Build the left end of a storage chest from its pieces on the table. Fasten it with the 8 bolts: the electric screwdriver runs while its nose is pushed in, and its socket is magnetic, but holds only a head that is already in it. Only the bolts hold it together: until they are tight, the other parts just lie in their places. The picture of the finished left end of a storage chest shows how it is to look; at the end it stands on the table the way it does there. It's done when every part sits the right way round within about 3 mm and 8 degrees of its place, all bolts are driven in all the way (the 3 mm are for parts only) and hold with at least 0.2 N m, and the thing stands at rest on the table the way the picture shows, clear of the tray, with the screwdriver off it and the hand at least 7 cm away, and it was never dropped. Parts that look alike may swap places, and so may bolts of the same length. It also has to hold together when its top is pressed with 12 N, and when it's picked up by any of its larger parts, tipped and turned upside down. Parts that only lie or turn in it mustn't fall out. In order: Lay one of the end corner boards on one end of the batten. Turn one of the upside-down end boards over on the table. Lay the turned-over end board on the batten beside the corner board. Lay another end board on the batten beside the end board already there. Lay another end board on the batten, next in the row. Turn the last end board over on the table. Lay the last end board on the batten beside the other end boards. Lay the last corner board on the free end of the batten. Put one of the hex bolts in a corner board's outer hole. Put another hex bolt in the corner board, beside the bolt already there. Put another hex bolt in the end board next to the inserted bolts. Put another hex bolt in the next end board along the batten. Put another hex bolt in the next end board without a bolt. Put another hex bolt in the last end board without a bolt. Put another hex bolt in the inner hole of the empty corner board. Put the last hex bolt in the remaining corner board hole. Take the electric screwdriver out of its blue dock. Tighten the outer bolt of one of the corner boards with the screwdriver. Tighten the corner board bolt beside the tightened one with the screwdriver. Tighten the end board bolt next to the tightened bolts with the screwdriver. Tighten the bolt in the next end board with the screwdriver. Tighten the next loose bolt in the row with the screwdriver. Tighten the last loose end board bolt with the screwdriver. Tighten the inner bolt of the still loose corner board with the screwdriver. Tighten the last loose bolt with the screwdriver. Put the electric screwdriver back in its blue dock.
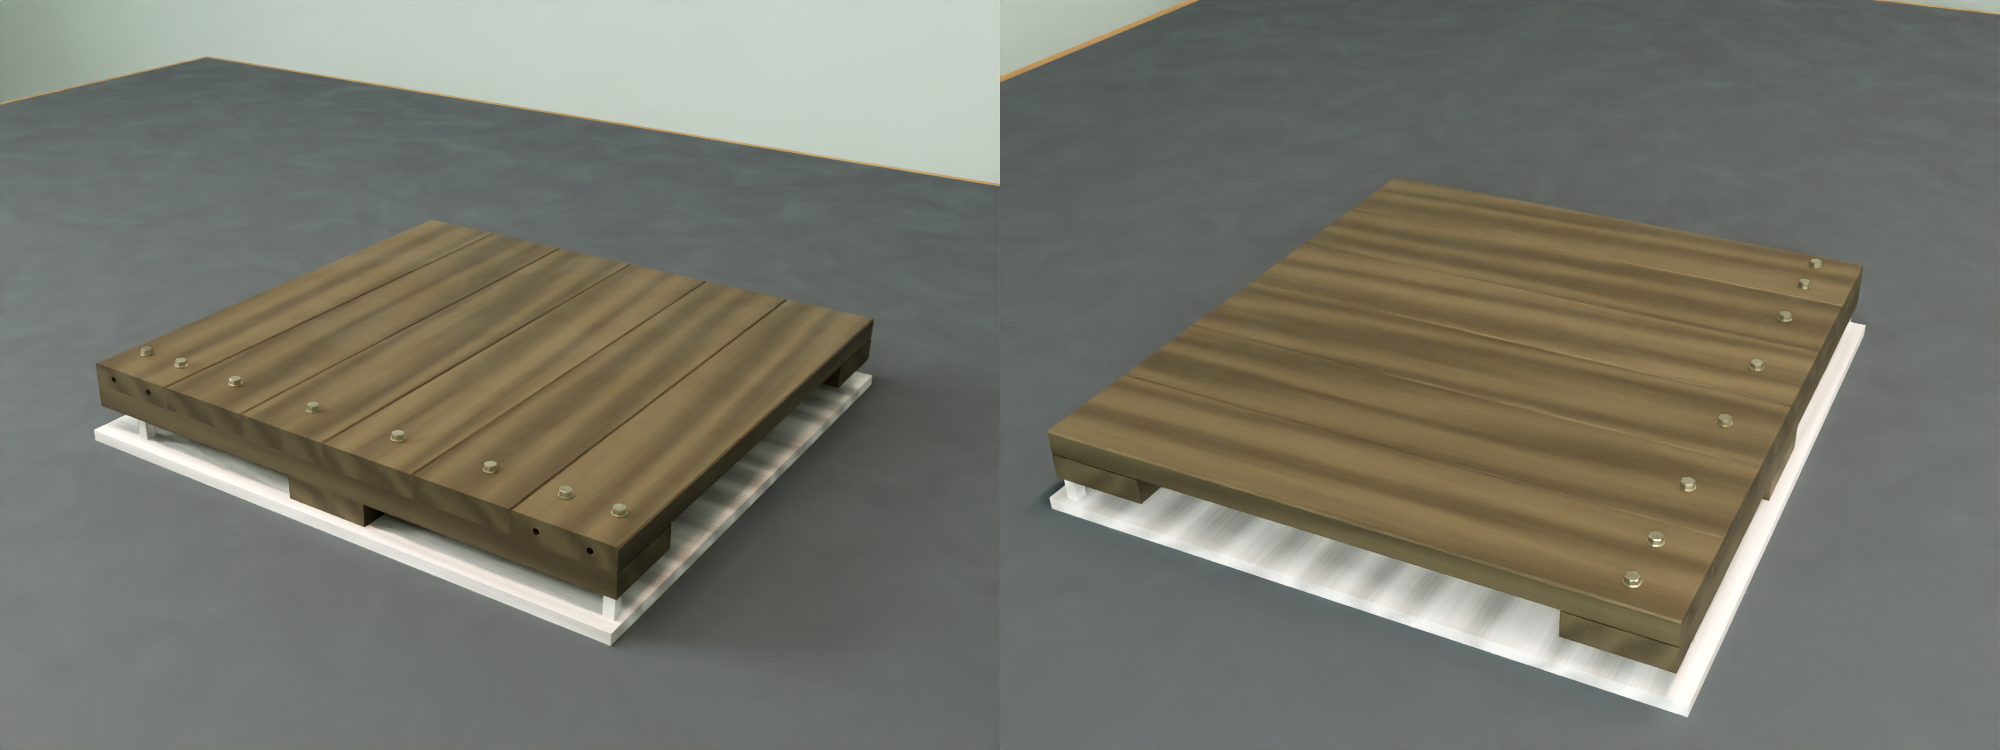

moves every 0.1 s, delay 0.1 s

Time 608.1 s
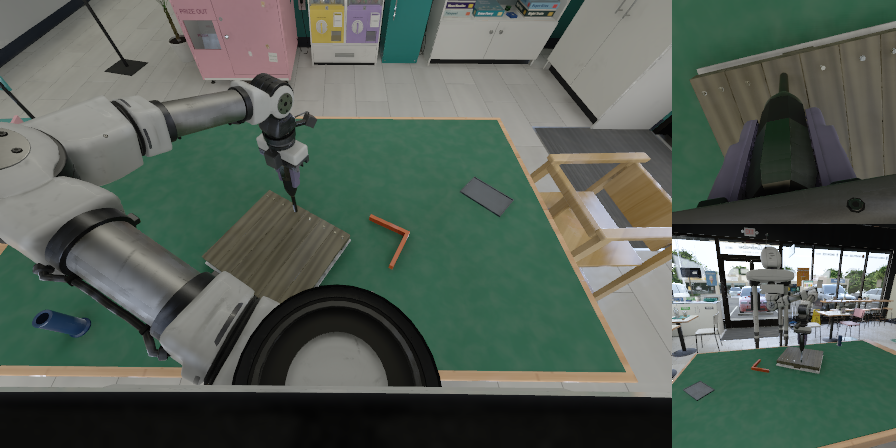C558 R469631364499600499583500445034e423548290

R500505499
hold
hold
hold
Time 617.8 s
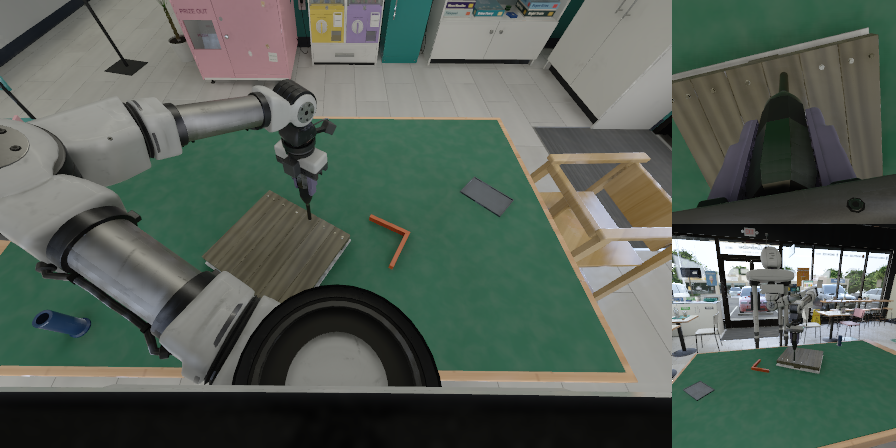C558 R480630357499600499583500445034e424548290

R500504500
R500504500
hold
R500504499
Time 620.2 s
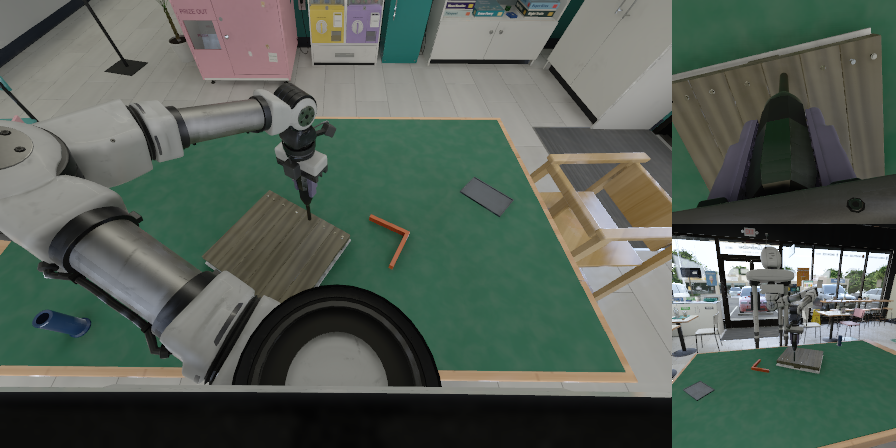C558 R480632357499600499583500445034e424548291

R500505500
hold
hold
hold
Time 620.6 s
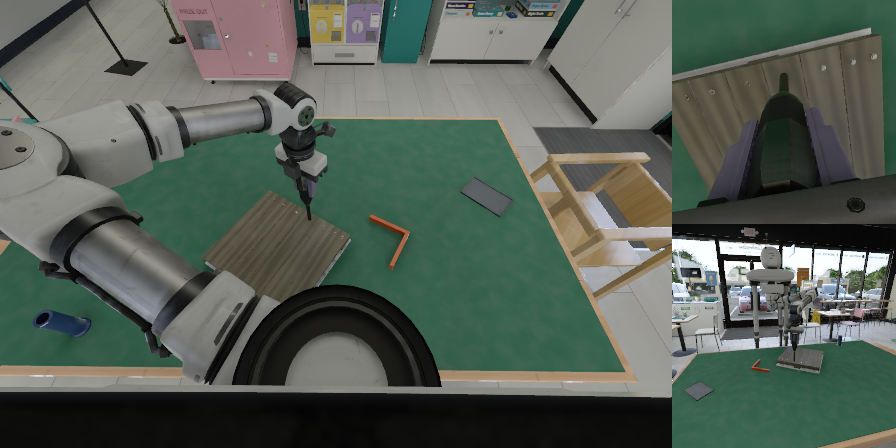C558 R480632357499600499583500445034e424549291

hold
hold
R501505499
hold
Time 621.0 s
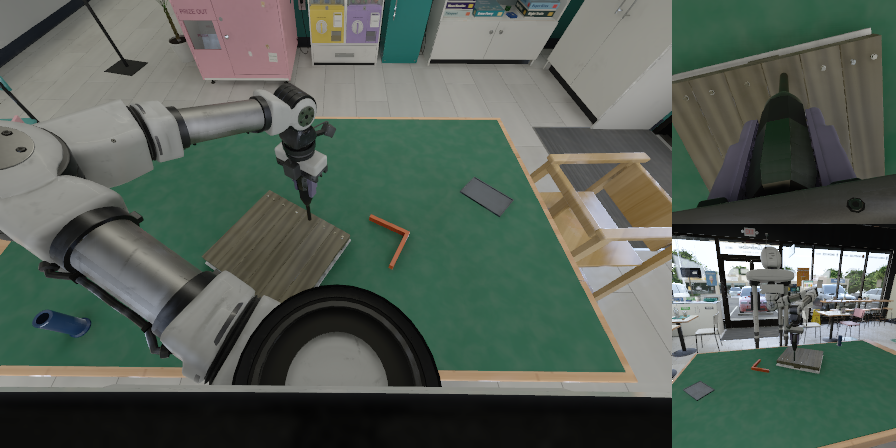C558 R480632357499600499583500445034e424549291

hold
hold
hold
R500505500
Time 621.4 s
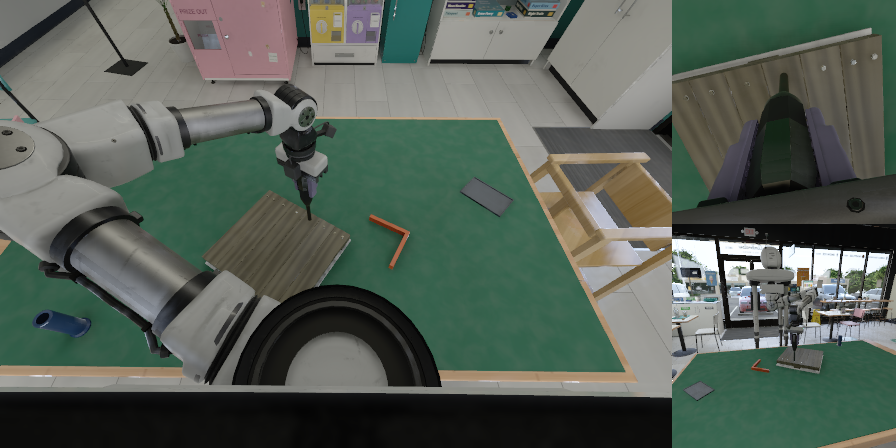C558 R480632357499600499583501445034e424549291

hold
hold
hold
hold
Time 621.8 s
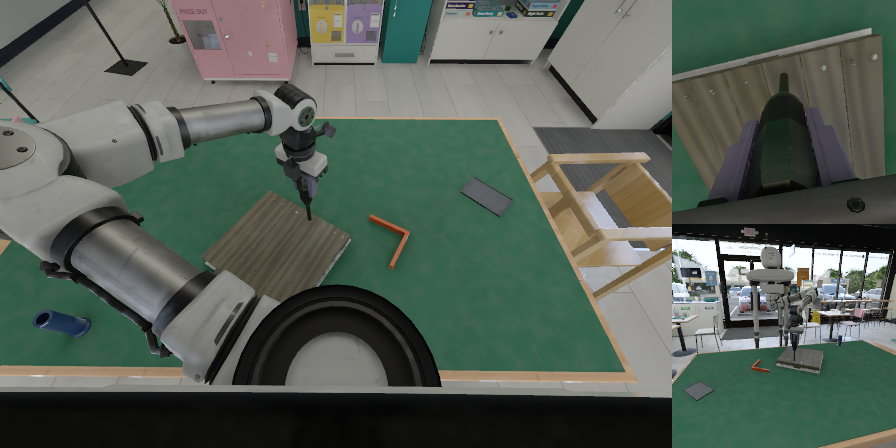C558 R480632357499600499583500445034e424549291

hold
R500505499
hold
hold
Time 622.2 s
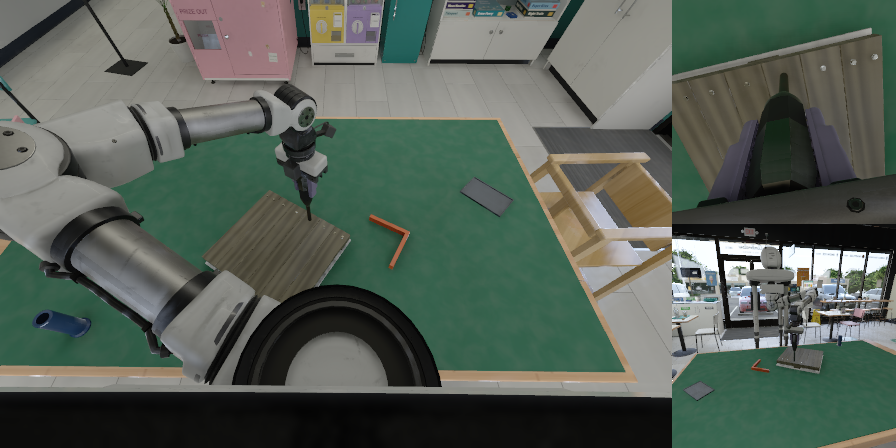C558 R480632357499600499583500445034e424549291

hold
hold
hold
R501505500
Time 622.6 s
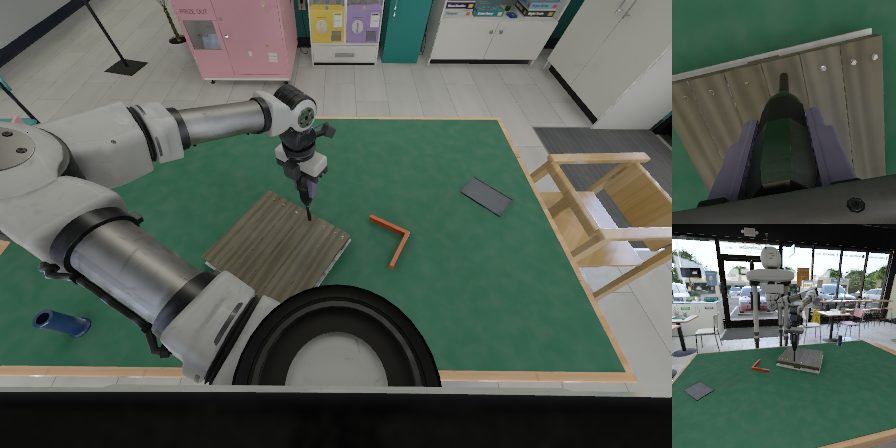C558 R480632357499600499583500445034e424549291

hold
hold
R500505499
hold
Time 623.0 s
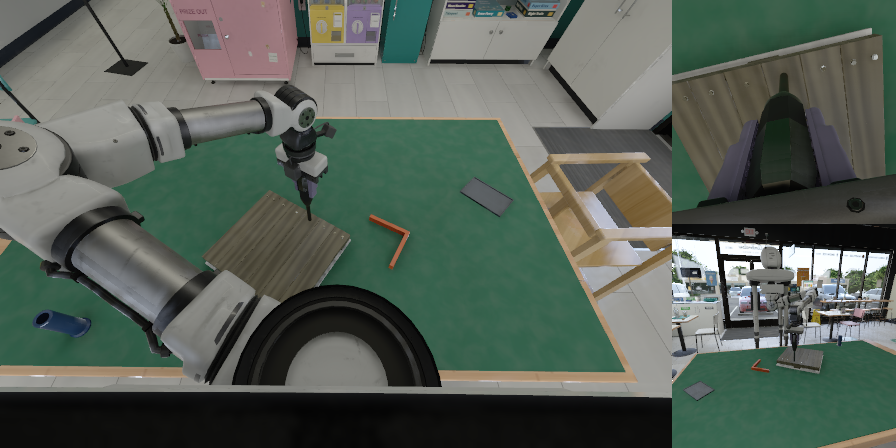C558 R480632357499600499583500445034e424549291

hold
hold
hold
hold
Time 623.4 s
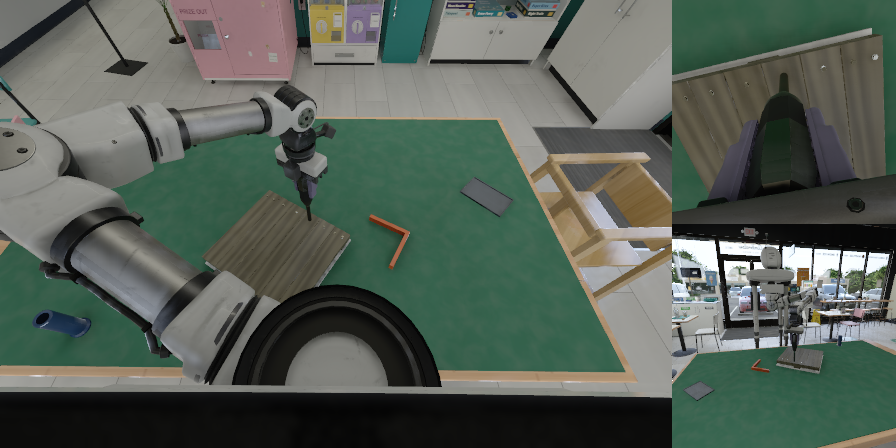C558 R480632357499600499583500445034e424549291

hold
R501505500
hold
hold
